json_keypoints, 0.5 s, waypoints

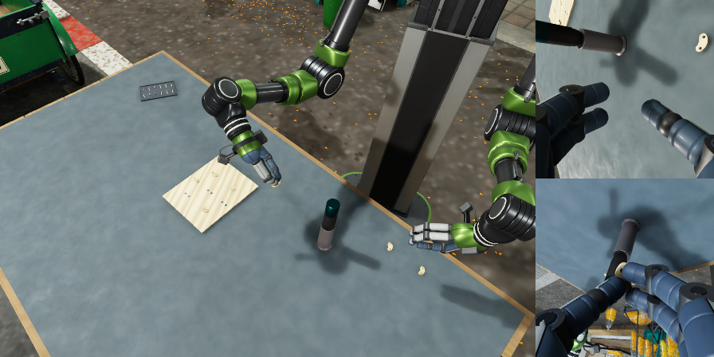R 562 -277 258, -6 55 -83, -82 -50 -27, 0, tips 0 -8 145, 12 7 147, -12 7 147. L 520 103 170, 7 -76 -64, -24 61 -75, 26, tips 0 22 145, 12 -21 146, -12 -20 146. Base. Camera 1097 -28 992, -56 -28 -78, -44 90 0
{"right": {"points": [568.5, -342.9, 357.8, 570.0, -271.8, 260.6, 553.5, -281.8, 255.1], "thumb": [0.0, -7.7, 145.1], "index": [11.5, 6.9, 147.2], "middle": [-11.5, 7.2, 146.6]}, "left": {"points": [511.7, 194.7, 247.5, 514.8, 117.2, 153.1, 525.9, 89.1, 187.7], "thumb": [0.0, 22.4, 145.2], "index": [11.5, -20.8, 146.4], "middle": [-11.5, -20.5, 146.2]}, "base": [0.0, 0.0, 0.000]}

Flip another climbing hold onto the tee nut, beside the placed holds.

{"right": {"points": [557.7, -434.1, 320.5, 570.3, -388.2, 209.9, 551.0, -393.0, 207.5], "thumb": [0.0, 0.0, 141.6], "index": [11.5, -0.9, 143.8], "middle": [-11.5, 1.0, 143.8]}, "left": {"points": [509.2, 161.9, 211.0, 507.5, 166.9, 88.9, 509.3, 121.8, 95.6], "thumb": [0.0, 21.7, 145.2]}, "base": [0.0, 0.1, 0.000]}
